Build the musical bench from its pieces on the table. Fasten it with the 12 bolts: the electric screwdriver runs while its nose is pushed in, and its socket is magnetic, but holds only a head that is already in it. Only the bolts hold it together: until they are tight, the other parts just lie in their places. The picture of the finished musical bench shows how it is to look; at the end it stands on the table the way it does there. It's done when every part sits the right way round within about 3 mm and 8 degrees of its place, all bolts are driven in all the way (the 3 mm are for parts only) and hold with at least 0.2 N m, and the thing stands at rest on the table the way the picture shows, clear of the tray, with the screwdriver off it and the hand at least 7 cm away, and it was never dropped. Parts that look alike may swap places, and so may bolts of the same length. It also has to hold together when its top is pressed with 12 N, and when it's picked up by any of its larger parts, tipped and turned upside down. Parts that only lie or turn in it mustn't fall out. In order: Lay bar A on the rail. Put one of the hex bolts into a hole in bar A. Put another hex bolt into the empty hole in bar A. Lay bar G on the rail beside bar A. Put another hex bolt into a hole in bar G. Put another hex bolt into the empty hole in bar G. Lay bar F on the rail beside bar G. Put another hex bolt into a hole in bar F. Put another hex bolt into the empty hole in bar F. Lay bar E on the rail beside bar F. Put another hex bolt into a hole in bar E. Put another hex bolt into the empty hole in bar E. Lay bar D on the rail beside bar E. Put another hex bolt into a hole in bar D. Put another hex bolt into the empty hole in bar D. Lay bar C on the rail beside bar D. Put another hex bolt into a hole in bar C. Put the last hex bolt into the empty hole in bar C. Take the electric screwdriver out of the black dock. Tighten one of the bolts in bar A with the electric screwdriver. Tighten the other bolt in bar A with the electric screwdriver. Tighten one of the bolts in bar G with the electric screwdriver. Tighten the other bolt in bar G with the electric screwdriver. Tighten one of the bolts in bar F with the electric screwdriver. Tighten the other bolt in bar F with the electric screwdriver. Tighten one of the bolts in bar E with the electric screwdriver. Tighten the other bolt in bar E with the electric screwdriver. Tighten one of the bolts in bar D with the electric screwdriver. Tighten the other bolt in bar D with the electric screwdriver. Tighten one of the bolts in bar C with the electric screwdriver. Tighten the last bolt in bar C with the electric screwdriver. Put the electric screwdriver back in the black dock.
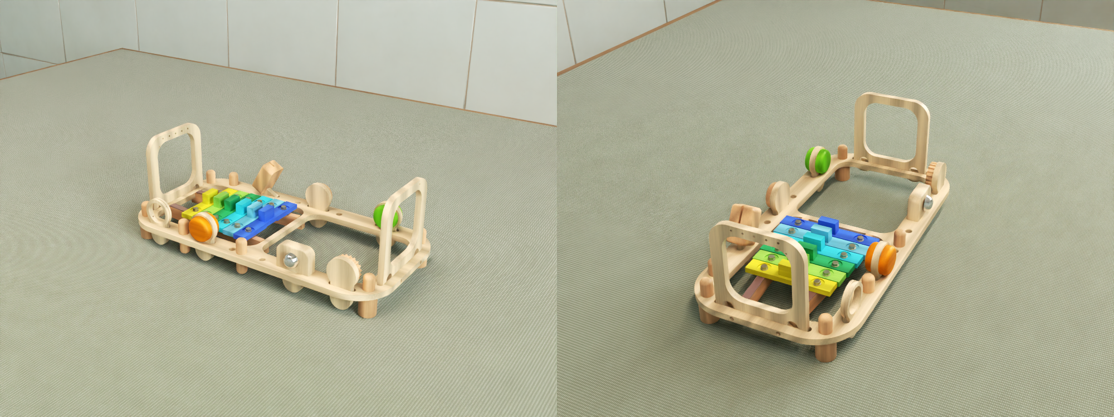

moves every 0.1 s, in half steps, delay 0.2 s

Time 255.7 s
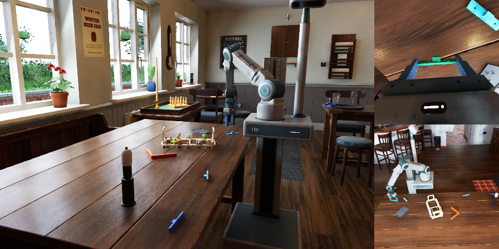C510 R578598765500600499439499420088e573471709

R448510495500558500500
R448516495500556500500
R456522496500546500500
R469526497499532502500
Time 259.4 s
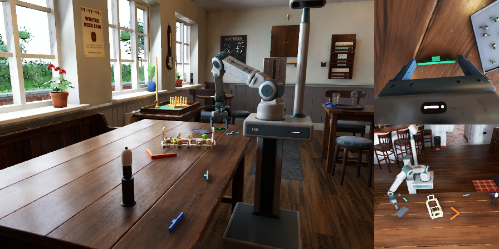C510 R561604764500600499403500477102e556480702

R499460504523500507460
R500478506520500503460e510468480
R500488506515500501460
R499496504506500500462
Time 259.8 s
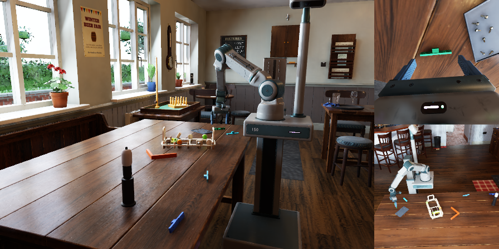C510 R560595765496599512403499477098e559471697

R499498502502500501500
hold
hold
hold
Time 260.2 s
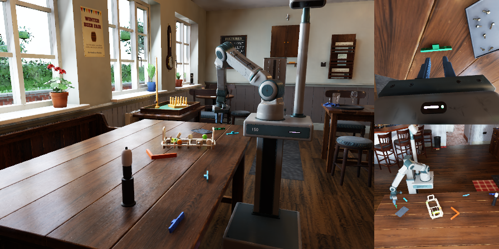C510 R560593766495598519403500477029e560468696

hold
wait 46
Re514494508
R501500498e532484517
Re543480523
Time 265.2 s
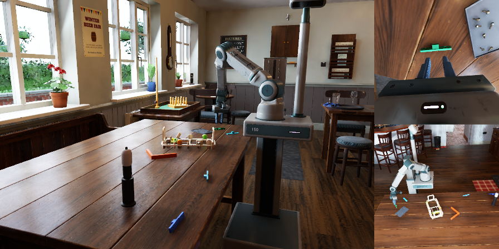C510 R560594766495598518403500477029e561468696

R502500501e544482524
Re543486523
Re540488520
Re536490518
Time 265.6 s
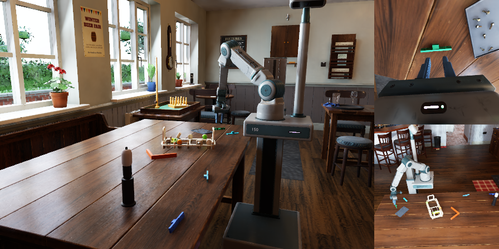C510 R560594766495598519403500477029e568465700

Re534492517
Re532494517
R499504497506500502500
R500508496511500504500
